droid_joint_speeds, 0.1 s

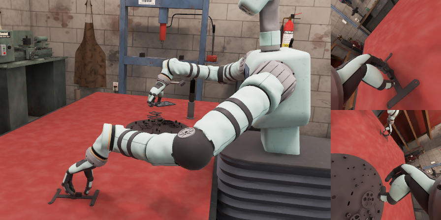R joints 35 71 -22 112 103 -73 -8, 491 -279 152, 16 -10 -98, 48 88 -1, 8, tips 15 25 90, 15 54 92, 5 36 62. L joints 47 56 -49 90 54 -70 79, 586 302 20, 0 1 -100, -98 -18 0, 27, tips 13 -19 104, 20 -59 105, 5 -59 105. Torso joints 219. Base. Camera 209 1106 501, 16 -96 -25, -98 -17 5

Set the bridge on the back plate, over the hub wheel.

[0.00, 0.00, 0.00, 0.00, 0.00, 0.00, 0.00, 0.90, 0.000, 0.000, 0.000, 0.000, 0.000, 0.000, 0.000, 0.000, 0.000, 0.00, -0.04, -0.01, -0.05, -0.03, 0.04, -0.02, 0.66, 0.000, 0.000, 0.000, 0.000, 0.000, 0.000, 0.000, 0.000, 0.000, 0.000, 0.000, 0.000, 0.00]
